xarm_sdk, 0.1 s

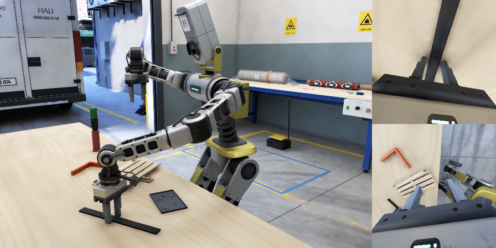R 336 -173 1070, 1 0 -100, -86 -50 0, 64. L 552 337 772, 0 0 -100, 74 67 0, 38. Base. Camera 666 1271 1306, -36 -90 -24, -93 37 -1
right.set_servo_cartesian([335.7, -173.3, 1069.6, -179.7, -0.2, -59.8])
right.set_gripper_position(491)
left.set_servo_cartesian([552.4, 337.2, 772.0, 180.0, -0.2, 132.0])
left.set_gripper_position(295)
base.move(0.0, 0.0, 0.0)

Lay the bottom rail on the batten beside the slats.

right.set_servo_cartesian([335.7, -173.5, 1069.7, -179.7, -0.2, -59.8])
left.set_servo_cartesian([552.4, 337.2, 771.0, 180.0, -0.3, 132.0])
left.set_gripper_position(272)
